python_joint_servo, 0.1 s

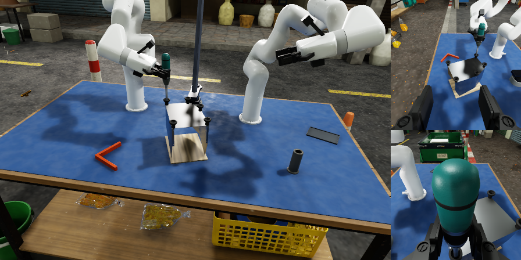R joints 12 -37 -5 155 74 73 -115, 334 -87 329, 0 95 -32, 100 0 0, 34. L joints 72 -23 -91 97 44 103 -102, 472 360 470, 0 -94 -34, -100 0 0, 62. Camera 1356 196 705, -84 -11 -53, -15 99 4
right.servo_j([0.211, -0.638, -0.089, 2.706, 1.292, 1.275, -2.002])
right.gripper.move(0.034)
left.servo_j([1.251, -0.408, -1.588, 1.685, 0.773, 1.803, -1.778])
left.gripper.move(0.062)

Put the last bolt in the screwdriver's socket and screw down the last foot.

right.servo_j([0.212, -0.650, -0.085, 2.715, 1.296, 1.272, -2.003])
right.gripper.move(0.024)
